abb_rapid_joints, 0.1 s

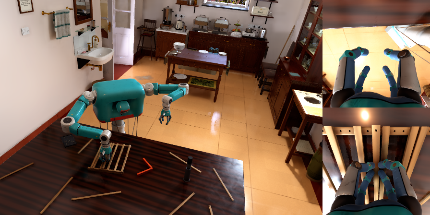R joints 64 55 -64 98 75 -86 -138, 490 -262 803, 4 -3 -100, -97 -22 -3, 14, tips 0 -13 121, 15 0 122, 0 15 122, -15 0 122. L joints 69 82 -56 131 -82 90 -25, 349 301 930, 0 0 -100, -1 -100 0, 49, tips 0 32 123, 31 0 123, 0 -31 123, -31 0 123. Torso joints 378. Base. Camera 1869 -632 2069, -75 44 -49, 46 88 8
T_ROB_R: MoveAbsJ [63.9,54.6,-63.8,97.6,75.1,-86.4,-138.2], vmax, fine, tool0;
T_ROB_R: g_MoveTo 14.4;
T_ROB_R: Set_thumb [0.0,-12.9,121.3];
T_ROB_R: Set_index [14.8,0.0,121.7];
T_ROB_R: Set_middle [0.0,14.9,121.8];
T_ROB_R: Set_ring [-15.1,0.0,121.7];
T_ROB_L: MoveAbsJ [69.0,81.9,-56.3,131.3,-82.5,90.1,-24.9], vmax, fine, tool0;
T_ROB_L: g_MoveTo 49.5;
T_ROB_L: Set_thumb [0.0,31.8,123.4];
T_ROB_L: Set_index [31.4,0.0,123.0];
T_ROB_L: Set_middle [0.0,-31.1,122.9];
T_ROB_L: Set_ring [-31.1,0.0,122.9];
Set_torso [377.9];
Set_base [0.0,0.0,0.0];

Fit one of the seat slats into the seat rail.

T_ROB_R: MoveAbsJ [63.7,54.9,-63.9,98.1,74.8,-86.3,-138.1], vmax, fine, tool0;
T_ROB_R: g_MoveTo 0.0;
T_ROB_R: Set_thumb [0.0,0.8,113.4];
T_ROB_R: Set_index [-7.0,0.0,107.9];
T_ROB_R: Set_middle [0.0,-7.3,108.0];
T_ROB_R: Set_ring [7.1,0.0,108.0];
T_ROB_L: g_MoveTo 49.4;
T_ROB_L: Set_thumb [0.0,32.2,123.2];
T_ROB_L: Set_index [32.2,0.0,123.0];
T_ROB_L: Set_middle [0.0,-31.5,123.0];
T_ROB_L: Set_ring [-31.5,0.0,123.0];
